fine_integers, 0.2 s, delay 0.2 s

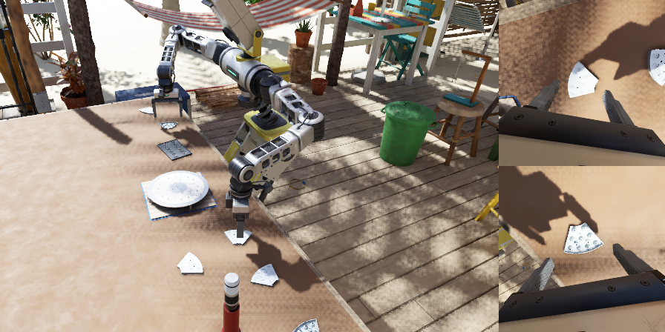R 326 -260 58, 1 0 -100, 95 -30 0, 110. L 359 581 58, 0 0 -100, 44 90 0, 80. Base. Camera 773 1367 873, -40 -73 -55, -88 46 4
32587,-26021,5755,25358,18515,87,11000,35901,58058,5769,-7100,-30577,-10,8000,0,0,0

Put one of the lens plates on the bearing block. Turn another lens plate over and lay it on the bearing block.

32688,-26023,5180,25350,18530,77,11000,36005,58037,5164,-7119,-30568,-4,8000,-24,-3,1
